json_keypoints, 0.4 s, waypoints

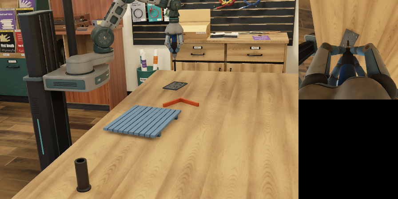R 487 407 983, 0 0 -100, 80 -60 0, 25, tips 0 -23 155, 21 0 156, 0 21 156, -23 0 156. Base. Camera 994 -1666 1400, -30 90 -32, 95 30 -5
{"arm": {"points": [487.8, 407.2, 1102.6, 469.2, 420.6, 982.6, 505.2, 393.6, 982.5], "thumb": [0.0, -22.7, 155.5], "index": [21.1, 0.0, 155.8], "middle": [0.0, 21.3, 155.8], "ring": [-22.7, 0.0, 155.9]}, "base": [0.0, 0.0, 0.000]}

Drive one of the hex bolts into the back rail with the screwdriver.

{"arm": {"points": [482.2, 418.4, 1079.0, 475.5, 432.6, 959.1, 487.5, 404.7, 959.0], "thumb": [0.0, -1.6, 144.4], "index": [-10.9, -4.0, 134.8], "middle": [-3.0, -7.7, 137.8], "ring": [13.3, -4.0, 130.9]}, "base": [-0.1, 0.0, 0.000]}
